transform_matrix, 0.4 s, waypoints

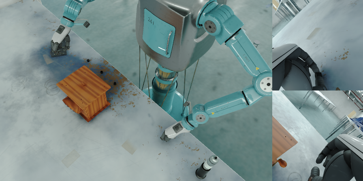R 515 -269 240, 18 4 -98, 97 18 18, 3, tips 18 34 107, 18 60 108, 6 44 74. L 354 337 3, 2 -9 -100, -97 26 -4, 3, tips 17 -34 106, 18 -59 108, 6 -44 66. Base. Camera 802 579 1042, -40 -44 -80, -74 67 1
right matrix: -0.185 0.966 0.181 0.515 0.983 0.182 0.035 -0.269 0.001 0.184 -0.983 0.240; gripper: 0.003; thumb: 0.018 0.034 0.107; index: 0.018 0.060 0.108; middle: 0.006 0.044 0.074
left matrix: -0.258 -0.966 0.020 0.354 -0.963 0.256 -0.088 0.337 0.080 -0.042 -0.996 0.003; gripper: 0.003; thumb: 0.017 -0.034 0.106; index: 0.018 -0.059 0.108; middle: 0.006 -0.044 0.066
base: 0.000 0.000 0.000

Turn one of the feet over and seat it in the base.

right middle: 0.006 0.044 0.075
left matrix: -0.255 -0.966 -0.045 0.354 -0.913 0.256 -0.318 0.331 0.319 -0.040 -0.947 0.002; gripper: 0.001; thumb: 0.017 -0.035 0.106; index: 0.019 -0.057 0.107; middle: 0.006 -0.044 0.068
